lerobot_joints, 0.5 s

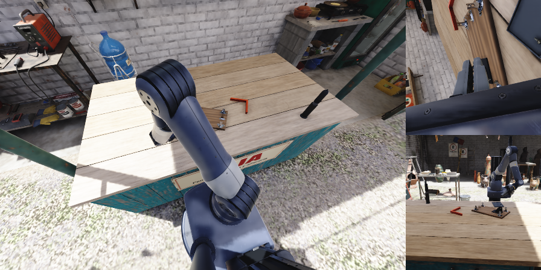R joints -33 45 105 -75 68 43, 482 38 884, 47 -76 -45, -44 24 -87, 5. Torso joints 455. Base. Camera 9 132 1469, 54 -18 -82, -31 -95 0
{"j1.pos": -33.3, "j2.pos": 44.5, "j3.pos": 105.3, "j4.pos": -74.5, "j5.pos": 67.6, "j6.pos": 42.7, "grip.pos": 5, "t1.pos": 455.0, "forward.pos": 0.0, "left.pos": 0.0, "turn_left.pos": 0.0}

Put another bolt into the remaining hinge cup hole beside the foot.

{"j1.pos": -31.4, "j2.pos": 45.0, "j3.pos": 98.0, "j4.pos": -67.1, "j5.pos": 68.9, "j6.pos": 53.4, "grip.pos": 0, "t1.pos": 455.0, "forward.pos": 0.0, "left.pos": 0.0, "turn_left.pos": 0.0}
